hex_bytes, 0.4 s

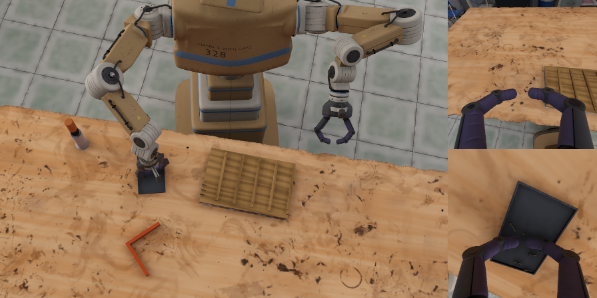R -214 1734 594, 0 100 1, -90 1 -43, 10, tips 0 -14 131, 0 13 131. L 384 1509 614, -3 67 -74, -100 0 4, 17, tips 0 17 130, 0 -16 130. Base. Camera 1742, 2 93 37, 100 -2 0

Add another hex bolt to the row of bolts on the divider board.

7F780085A800800800EB6800800800800800800800800800800800800DE3800800800800800800800800800
